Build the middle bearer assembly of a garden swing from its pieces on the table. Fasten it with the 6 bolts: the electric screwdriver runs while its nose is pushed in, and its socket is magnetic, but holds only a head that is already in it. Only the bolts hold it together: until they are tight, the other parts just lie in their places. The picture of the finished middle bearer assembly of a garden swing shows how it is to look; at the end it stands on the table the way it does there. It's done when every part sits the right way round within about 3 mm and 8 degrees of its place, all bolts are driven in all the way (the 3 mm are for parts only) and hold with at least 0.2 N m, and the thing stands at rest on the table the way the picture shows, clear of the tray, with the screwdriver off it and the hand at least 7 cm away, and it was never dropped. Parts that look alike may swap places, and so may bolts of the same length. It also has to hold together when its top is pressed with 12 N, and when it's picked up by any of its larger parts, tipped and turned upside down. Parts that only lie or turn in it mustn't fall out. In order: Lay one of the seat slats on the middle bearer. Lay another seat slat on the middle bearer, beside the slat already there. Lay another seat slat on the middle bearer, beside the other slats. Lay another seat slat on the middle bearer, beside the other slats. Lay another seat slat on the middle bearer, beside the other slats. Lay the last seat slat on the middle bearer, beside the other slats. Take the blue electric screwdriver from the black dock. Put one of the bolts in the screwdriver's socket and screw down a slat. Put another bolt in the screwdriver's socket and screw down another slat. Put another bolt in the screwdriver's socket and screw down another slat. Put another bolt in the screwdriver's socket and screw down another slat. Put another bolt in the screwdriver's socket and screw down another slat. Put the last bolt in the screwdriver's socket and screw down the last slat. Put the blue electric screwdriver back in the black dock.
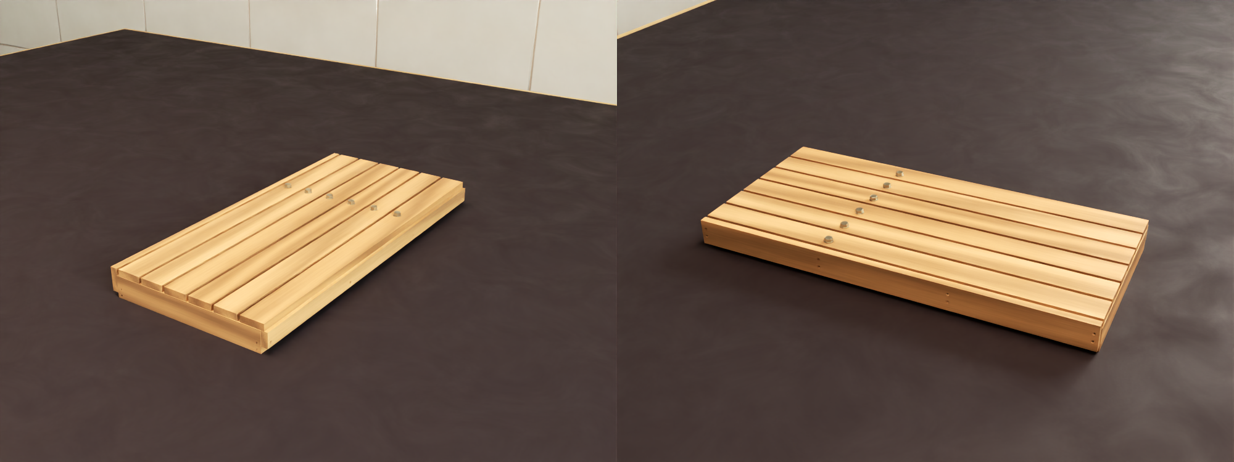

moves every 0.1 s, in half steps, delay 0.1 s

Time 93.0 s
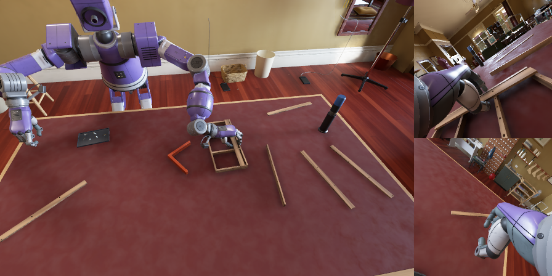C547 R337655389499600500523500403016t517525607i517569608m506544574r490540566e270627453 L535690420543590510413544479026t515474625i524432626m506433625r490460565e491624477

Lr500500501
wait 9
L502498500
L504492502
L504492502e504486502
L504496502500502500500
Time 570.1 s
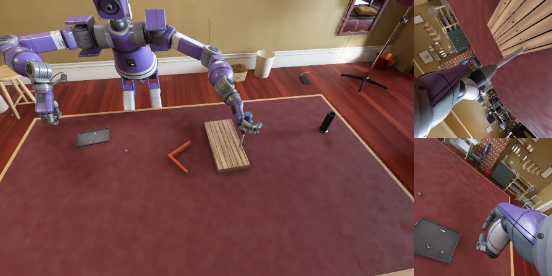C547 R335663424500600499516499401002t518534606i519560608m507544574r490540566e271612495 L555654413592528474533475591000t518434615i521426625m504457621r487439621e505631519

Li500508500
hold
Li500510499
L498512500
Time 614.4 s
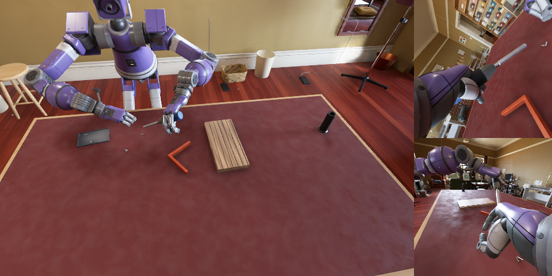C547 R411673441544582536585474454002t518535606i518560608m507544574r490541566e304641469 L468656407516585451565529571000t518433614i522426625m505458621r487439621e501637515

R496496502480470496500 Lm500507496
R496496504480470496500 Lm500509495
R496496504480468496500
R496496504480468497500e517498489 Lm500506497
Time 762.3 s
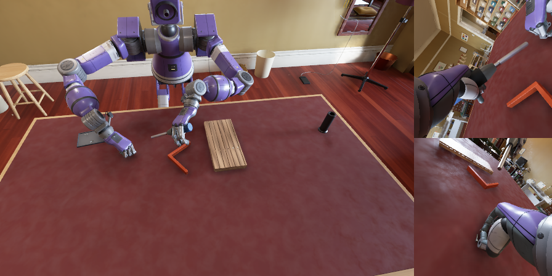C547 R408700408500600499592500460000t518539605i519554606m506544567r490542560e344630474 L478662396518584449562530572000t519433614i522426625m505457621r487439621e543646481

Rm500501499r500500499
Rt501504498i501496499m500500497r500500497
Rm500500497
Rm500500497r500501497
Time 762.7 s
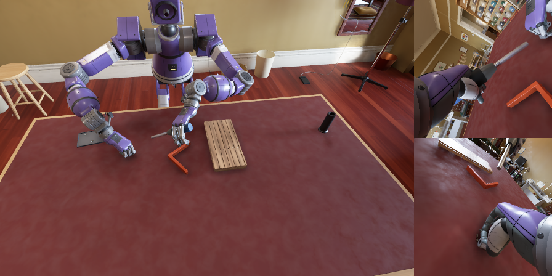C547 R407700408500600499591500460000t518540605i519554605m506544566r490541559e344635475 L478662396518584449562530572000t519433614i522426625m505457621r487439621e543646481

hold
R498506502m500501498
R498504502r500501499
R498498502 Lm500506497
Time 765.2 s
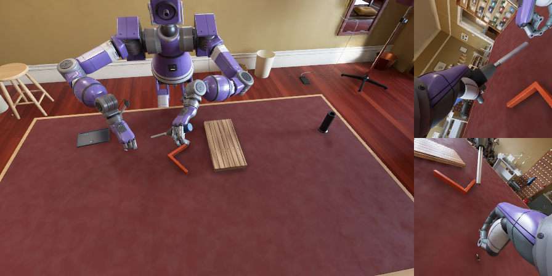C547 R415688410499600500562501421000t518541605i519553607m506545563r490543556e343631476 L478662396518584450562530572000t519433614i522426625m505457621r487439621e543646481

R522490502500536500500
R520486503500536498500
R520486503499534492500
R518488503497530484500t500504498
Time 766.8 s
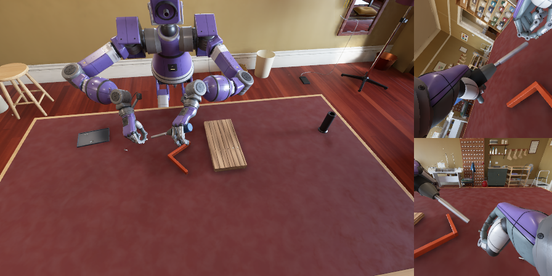C547 R432679412557581487486494401000t518541605i519553607m506545563r490543556e342639480 L478662396518584450562530572000t519433614i522426625m505457621r487439621e543646482

R518490499503508482500
R516490499501504492500
R510494499
hold
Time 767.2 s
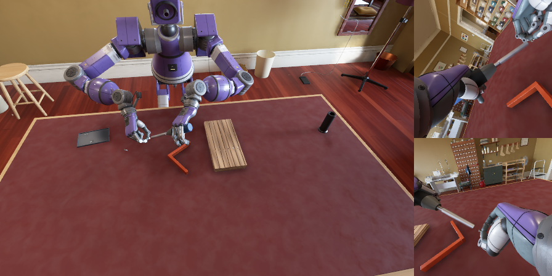C547 R436677411566574485480498402000t518541605i519553607m506545563r490543556e343642480 L478662396518584450562530572000t519433614i522426625m505457621r487439621e543646482

hold
Rt500504499
hold
hold
Rt500504498
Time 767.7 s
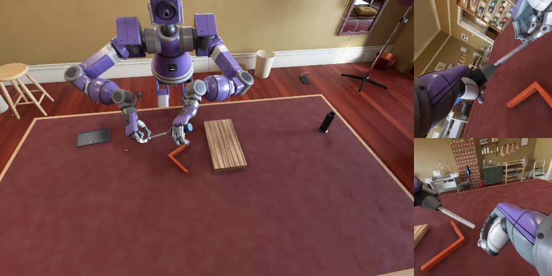C547 R436676411566574485480498402000t518541606i519552606m506545563r490543556e344642480 L478662396518584450562530572000t519433614i522426625m505457621r487439621e543646481

Rt501505497i501496499
hold
hold
hold
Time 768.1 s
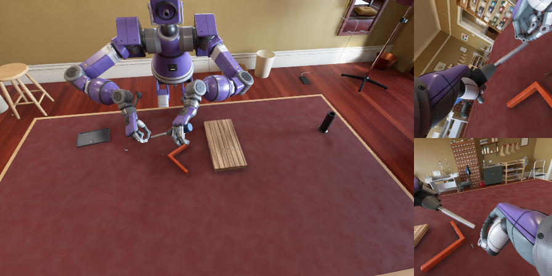C547 R436676411566574485480498402000t518542606i520552606m506545563r490543556e344642480 L478662396518584450562530572000t519433614i522426625m505457621r487439621e543646481

Rt500505497i500496498
R500498500
R504494498
R500500500
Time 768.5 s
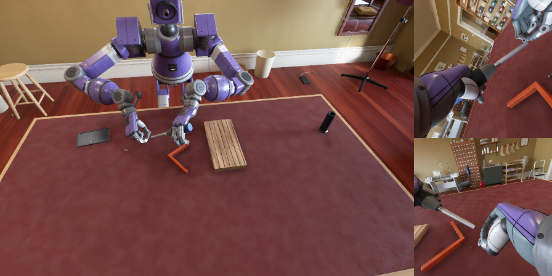C547 R436676411565574485480498402000t518542606i519552606m506545563r490543556e344642480 L478662396518584450562530572000t519433614i522426625m505457621r487439621e543646481

hold
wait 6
Rt500503498i500498499m500500502r500499501
Rt500498499i500502500m500499505r500499505
Rt500494501i499506501m500500507r500498509
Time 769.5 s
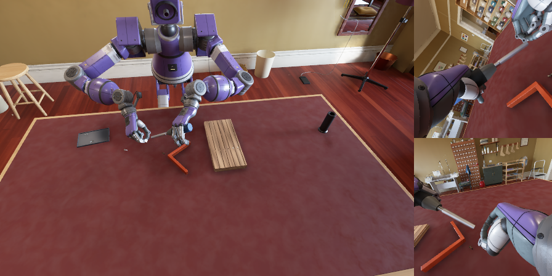C547 R436676411566574485480498402000t518542606i519552606m506545563r490543556e344642480 L478662396518584450562530572000t519433614i522426625m505457621r487439621e543646481

Rt500494501i499506501m500499508r500498508
Ri499504501
Rm500499504
Rm500500502r500500501
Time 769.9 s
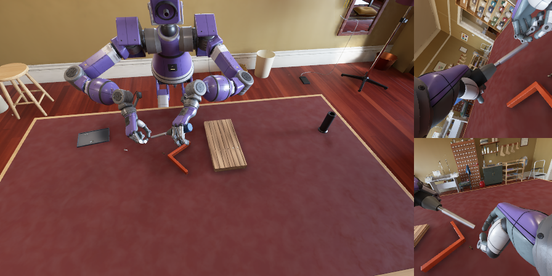C547 R436676411566574485480498402000t518536606i518558608m506543572r490540565e344642480 L478662396518584450562530572000t519433614i522426625m505457621r487439621e543646481

R500500500498500500500
hold
hold
hold
hold
hold
hold
hold
hold
hold
hold
hold
hold
hold
hold
hold
Lt504475480
hold
hold
hold
hold
hold
hold
hold
hold
hold
Lt503475480
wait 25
Lt502475480
hold
hold
hold
hold
hold
hold
Lt503475480
hold
hold
hold
hold
hold
hold
hold
hold
hold
hold
hold
hold
hold
hold
hold
hold
hold
hold
hold
hold
hold
L500498500
L499498488500504500500
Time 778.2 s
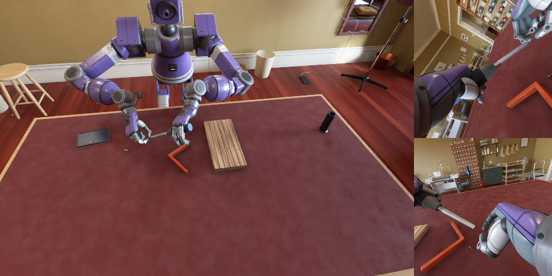C547 R436676411565574484480497402001t518535606i518559608m506543574r490540566e344642480 L478662396518584450562530572000t519433615i522426625m505457621r487439621e543646481

L500498470502508500500
L498498448504512500500
L497500428504516502500
L496502414502520502500
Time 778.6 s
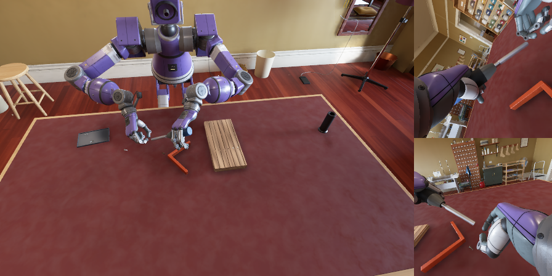C547 R436676411565574484480497402001t518535606i518559608m506543574r490540566e344642480 L478662390516585450566528569000t519433615i522426625m505457621r487439621e541643479

L495500404502524500500
L497500406502522500500
L500498416500518500500
L501498438500514500500
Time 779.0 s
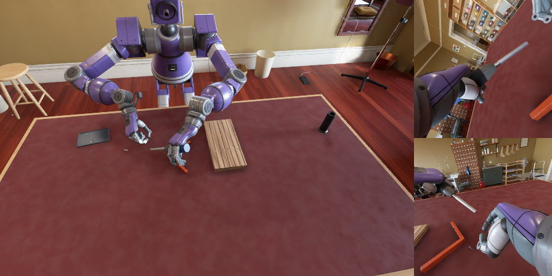C547 R436676411565574484480497402001t518535606i518559608m506543574r490540566e344642480 L477663370509586450577526559000t519433614i522426625m505457621r487439621e530636470

R500498502 L499498460498510502500
L499498480
R500500500500502502500t500499500i500501500 L500498494500502500500
R502506502505504508500
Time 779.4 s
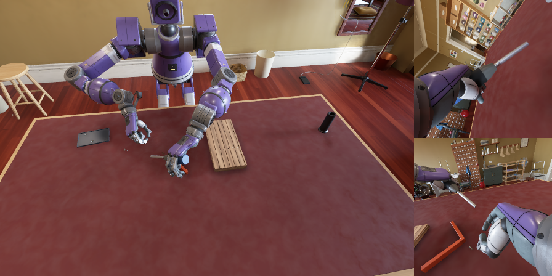C547 R436676411565574484480497402001t518535606i518559608m506543574r490540566e344642480 L477663360505586449581527552000t519433614i522426625m505457621r487439621e520632465

R508510503511508515500 L500498500
R514514503516512521500
R516518503516514525500
R516518505516516527500
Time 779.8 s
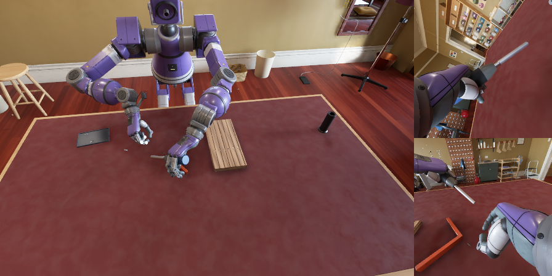C547 R437679412557581486474502403002t518534606i518559608m506543574r490540566e348644475 L477663360505586449581526552000t519433614i522426625m505457621r487439621e519632464

R516518503516516529500
R516520503516518529500
R518520505514518529500
R518520505512518529500
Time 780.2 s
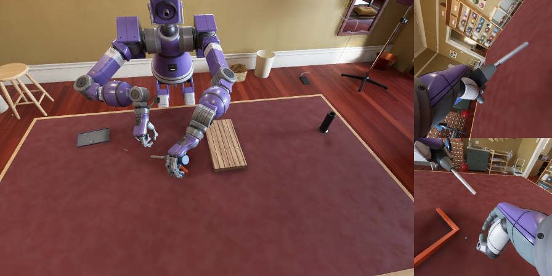C547 R440684413537592491461507408002t518534606i518560608m506543574r490540566e361647465 L477663360505586449581526552000t519433614i522426625m505457621r487439621e519632464

R518520503512518529500e571500461
R518520503512518529500
R518518503510518529500
R516518505508516525500
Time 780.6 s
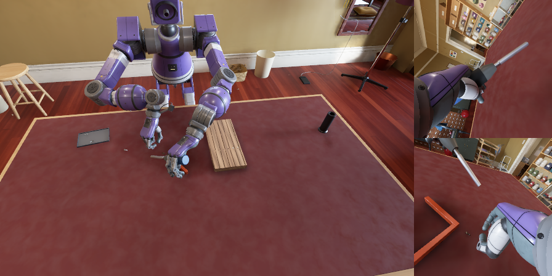C547 R443688414515599497448505415002t518534606i518560608m506543574r490540566e377648457 L477663360505586449581526552000t519433614i522426625m505457621r487439621e519632464

R512516505506512522500
R506510504503506512500
R502502502500502504500
hold
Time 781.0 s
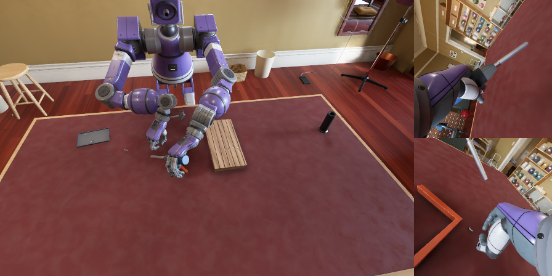C547 R445692415500600501440500420002t518534606i518560608m506543574r490540566e388649454 L477663360505586449581526552000t519433614i522426625m505457621r487439621e519632464

hold
hold
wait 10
R504502496500498500500
R507508487500494500500
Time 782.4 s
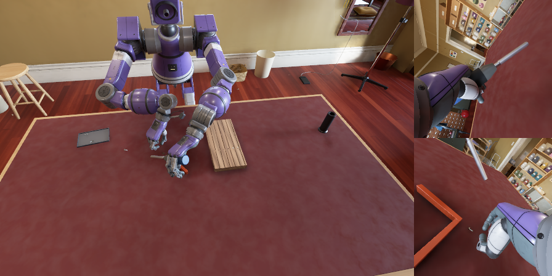C547 R445692414500600500440500420002t518534606i518560608m506543574r490540566e388648454 L477663360505586449581526552000t519433614i522426625m505457621r487439621e519632464

R511514483500490500500
R513522481500488500500
R511524483498490500500
R505522490498494500500
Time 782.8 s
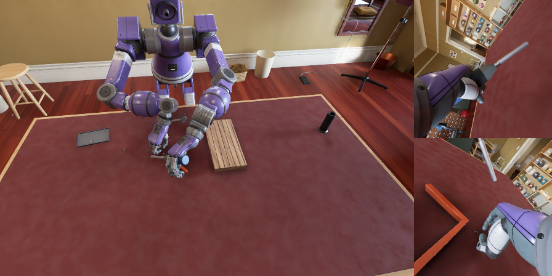C547 R448695411499600501446500416002t518534606i518560608m506543574r490540566e389649454 L477663360505586449581526552000t519433614i522426625m505457621r487439621e519632464

R502520496
R502516500
R500512502
R500510500 Lm500507497
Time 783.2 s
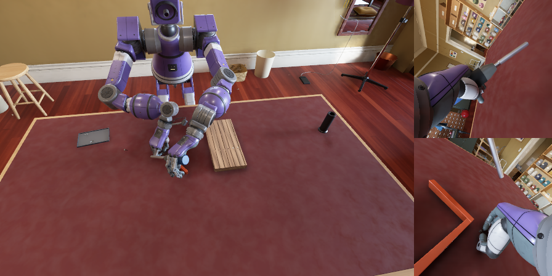C547 R448699410499600500447499415002t518534606i518559608m506543574r490540566e390650454 L477663360505586449581526552000t519433614i522426625m505457621r487439621e519632464

R500510500
hold
Lm500507496
Rt500503499i500499500m500500499r500500499
Rt501505498i501496499m500500497r500500497
Rt501506498i501495499
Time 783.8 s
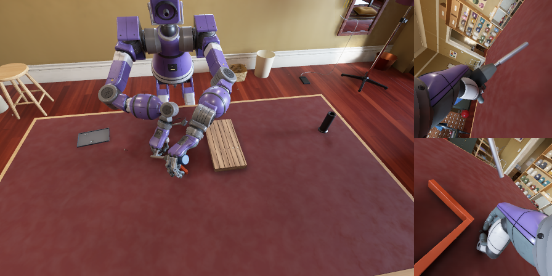C547 R448700409499600499447499415000t518536605i518559606m506543573r490540566e390651454 L477663360505586449581526552000t519433614i522426625m505457621r487439621e519632464

Rm500500497r500500497
Rt500503499m500500497r500500497
Ri500498500m500500497r500500497
Rt500502500m500500497r500500497
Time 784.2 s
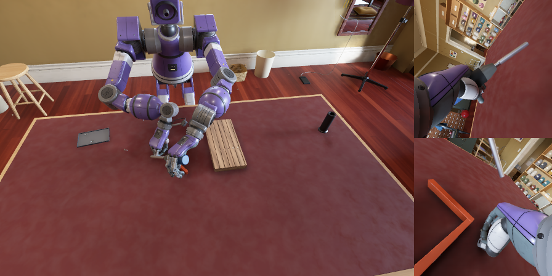C547 R448700409499600499447499415000t518540604i519555605m507543569r490540561e390651454 L477663360505586449581526552000t519433614i522426625m505457621r487439621e519632464

Rt500501500m500500497r500501497
Rt500500501i500499501m500500497
Rt500499501i500500502m500501498
Rm500501500r500501500
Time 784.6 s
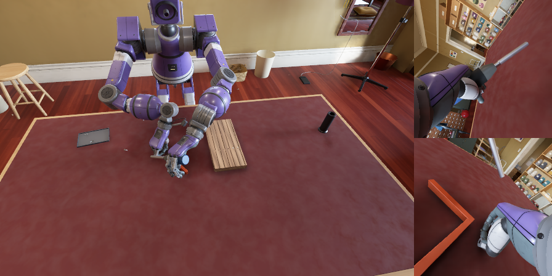C547 R448700409499600499447499415000t518540604i519555605m507544565r490541558e390651454 L477663360505586449581526552000t519433614i522426625m505457621r487439621e519632464

Rt500502499i500498500
Rt500504498i500496499m500500499r500501499
hold
R500508504t500503499m500500498r500501498
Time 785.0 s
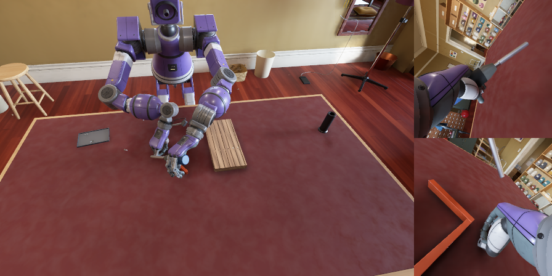C547 R448700409499600499447499415000t518541604i519555605m507544565r490542558e390651454 L477663360505586449581526552000t519433614i522426625m505457621r487439621e519632464

hold
Rm500501499
R500506504
R500504504
